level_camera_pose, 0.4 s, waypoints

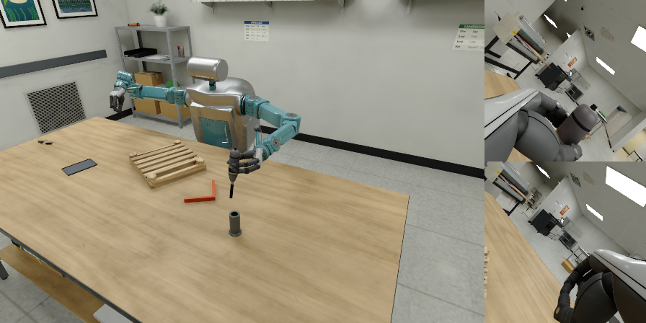R -640 499 1409, -5 90 -43, -10 -43 -90, 0, tips 17 41 107, 20 51 108, 7 45 63. L -42 498 867, -92 0 -40, -40 0 92, 24, tips 15 -28 124, 24 -66 125, 7 -67 125. Base. Camera 761, -1 49 87, 100 2 0
R340625602495590457490457410000t500500500i500500500m500500500 L490624467408500460460500592024t500500500i500500500m500500500 B500500500

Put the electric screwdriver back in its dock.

Rt501505498i501496498m500500501 L489624467408500460460500592009t505464484i497518493m497519491 B509572465
